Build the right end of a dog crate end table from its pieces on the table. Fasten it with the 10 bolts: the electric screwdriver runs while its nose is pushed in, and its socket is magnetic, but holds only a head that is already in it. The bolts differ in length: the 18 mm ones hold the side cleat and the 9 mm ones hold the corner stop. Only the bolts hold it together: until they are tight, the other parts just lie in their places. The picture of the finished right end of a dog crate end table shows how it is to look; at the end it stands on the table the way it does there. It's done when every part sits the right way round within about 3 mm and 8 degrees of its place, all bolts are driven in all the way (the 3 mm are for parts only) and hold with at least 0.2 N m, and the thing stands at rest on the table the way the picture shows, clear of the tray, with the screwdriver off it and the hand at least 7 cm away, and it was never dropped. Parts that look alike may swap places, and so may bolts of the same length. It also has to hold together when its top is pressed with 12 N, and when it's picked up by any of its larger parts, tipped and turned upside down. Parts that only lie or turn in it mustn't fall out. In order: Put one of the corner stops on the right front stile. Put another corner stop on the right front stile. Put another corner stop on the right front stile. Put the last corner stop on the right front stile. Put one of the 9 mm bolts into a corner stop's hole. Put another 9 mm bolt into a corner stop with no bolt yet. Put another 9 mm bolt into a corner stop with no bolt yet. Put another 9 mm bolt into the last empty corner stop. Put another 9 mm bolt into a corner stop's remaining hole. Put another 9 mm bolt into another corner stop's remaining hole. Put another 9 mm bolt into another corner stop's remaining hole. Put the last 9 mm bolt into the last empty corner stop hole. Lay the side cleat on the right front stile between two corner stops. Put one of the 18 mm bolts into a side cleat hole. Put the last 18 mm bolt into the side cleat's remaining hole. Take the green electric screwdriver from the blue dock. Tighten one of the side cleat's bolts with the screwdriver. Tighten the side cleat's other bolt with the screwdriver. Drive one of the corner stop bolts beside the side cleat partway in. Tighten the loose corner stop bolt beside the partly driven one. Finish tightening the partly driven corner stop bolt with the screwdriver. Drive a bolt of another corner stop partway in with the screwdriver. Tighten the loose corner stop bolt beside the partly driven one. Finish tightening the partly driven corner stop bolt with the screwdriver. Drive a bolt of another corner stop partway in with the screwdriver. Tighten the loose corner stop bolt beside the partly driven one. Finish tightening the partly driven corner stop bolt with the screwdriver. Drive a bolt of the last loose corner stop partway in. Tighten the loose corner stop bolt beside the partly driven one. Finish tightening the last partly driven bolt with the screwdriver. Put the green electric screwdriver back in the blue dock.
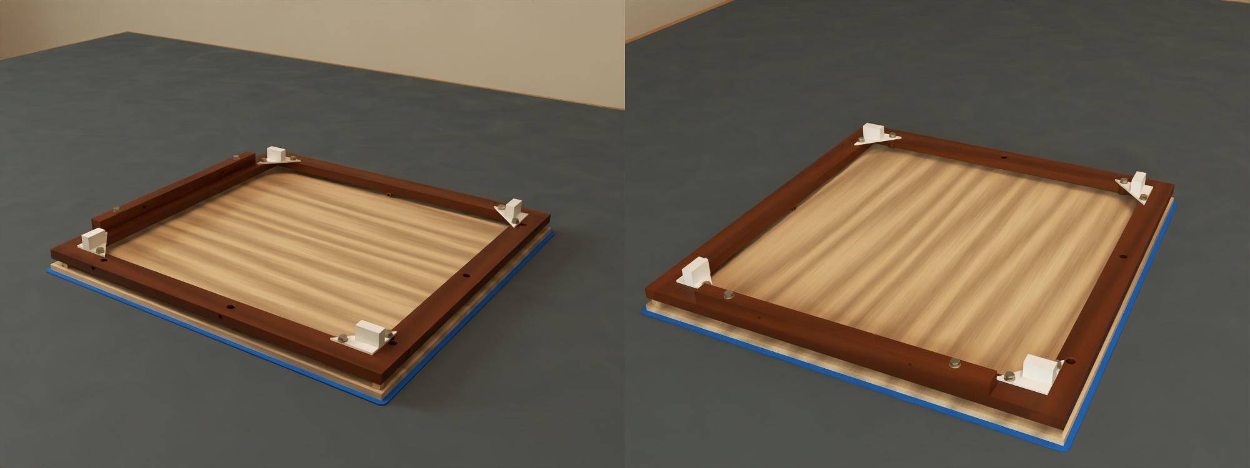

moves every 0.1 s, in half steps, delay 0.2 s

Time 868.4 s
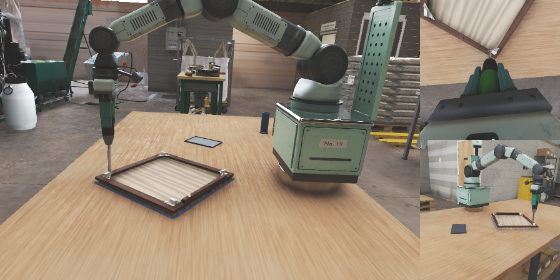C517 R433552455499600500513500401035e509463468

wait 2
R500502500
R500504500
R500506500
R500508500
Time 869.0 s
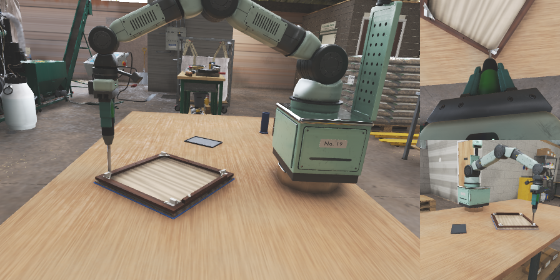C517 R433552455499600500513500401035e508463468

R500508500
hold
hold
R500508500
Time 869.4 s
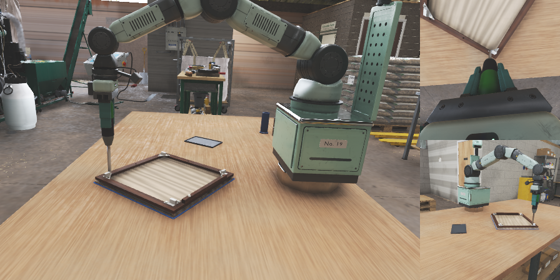C517 R433552455500600500513500401035e508464468

hold
R500508500
R500508500
hold
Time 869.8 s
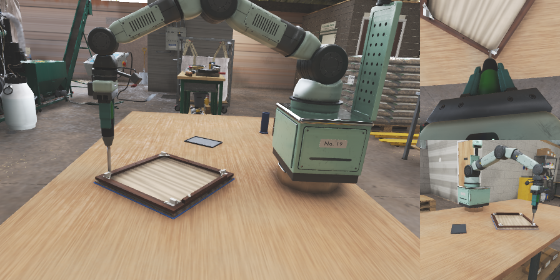C517 R433553455500600500513500401035e508464468

hold
R501508501
hold
hold
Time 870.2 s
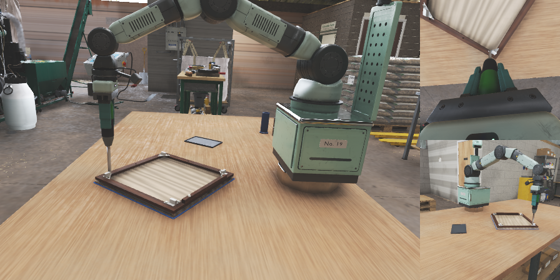C517 R433553455500600500513500401035e508464468

hold
hold
hold
hold
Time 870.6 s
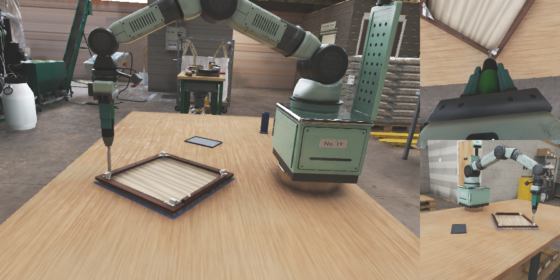C517 R433553455500600500513500401035e508464468

hold
R500506500
hold
hold
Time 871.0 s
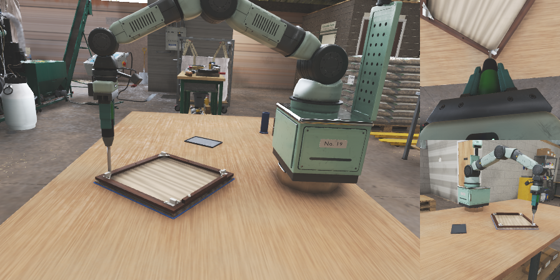C517 R433553455500600500513500401035e508464468

hold
hold
hold
hold
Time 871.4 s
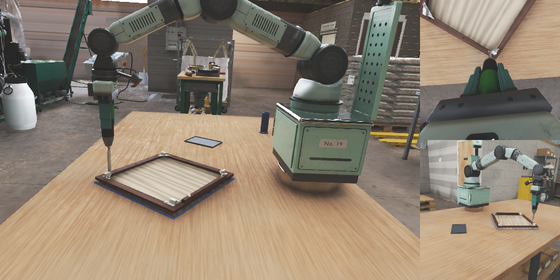C517 R433553455500600500513500401035e508464468

hold
hold
hold
hold
hold
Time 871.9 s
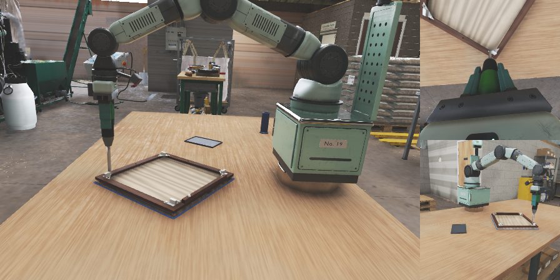C517 R433553455500600500513500401035e508464468

hold
hold
hold
hold
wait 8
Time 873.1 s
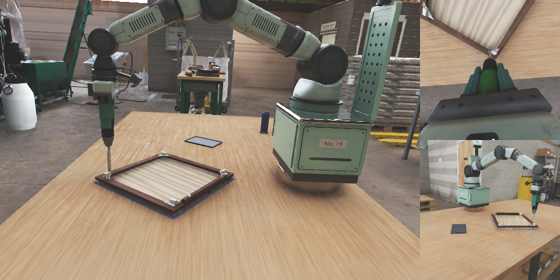C517 R433553455500600500513500401035e508464468

hold
hold
hold
hold
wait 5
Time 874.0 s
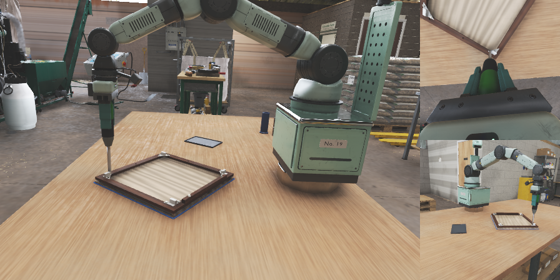C517 R433553455500600500513500401035e508464468

hold
hold
hold
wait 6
R500502500
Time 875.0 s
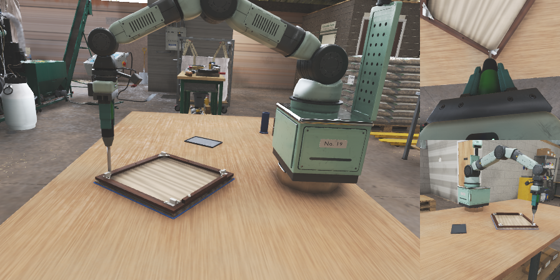C517 R433553455500600500513500401035e508464468

R500494500
R501486499
R501482499
R502474493
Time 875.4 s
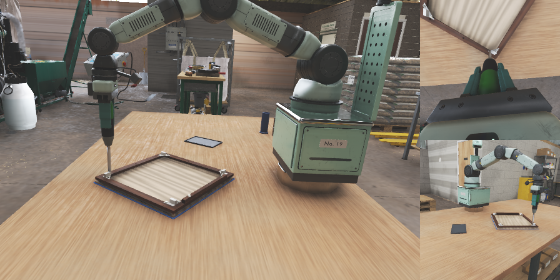C517 R433552455500600500513500401035e508464468

R503478483
R505486470
R507492463
R505500468
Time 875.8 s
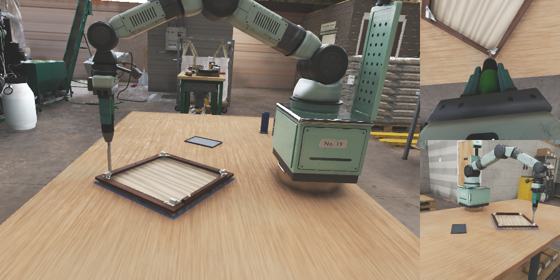C517 R434549453500600500512500401035e509462467

R502510485
R500512497
R500506500
R500500500
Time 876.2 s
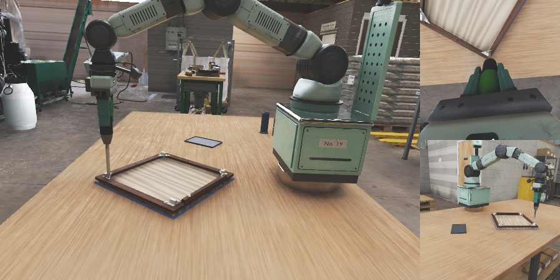C517 R435549447500600500513500401035e510462464

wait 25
R499498501
hold
hold
hold
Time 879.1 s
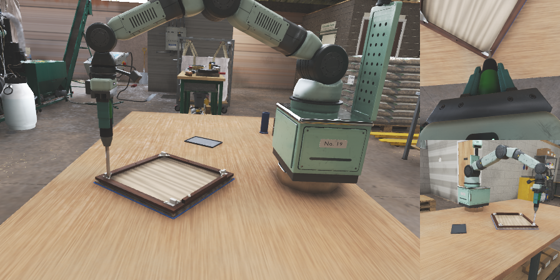C517 R435551447500600500513500401035e509463464

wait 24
R500500500
R500506500
R500508500
R500506500
R500506500
R499504501
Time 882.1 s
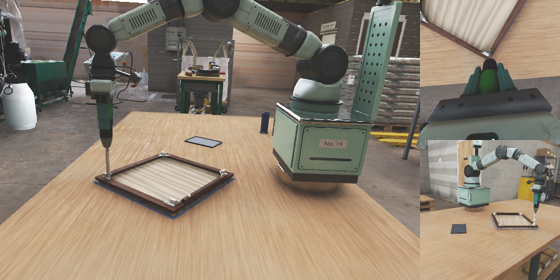C517 R434551447500600500513500401035e509463464

R499506501
R500508500
R500508500
hold
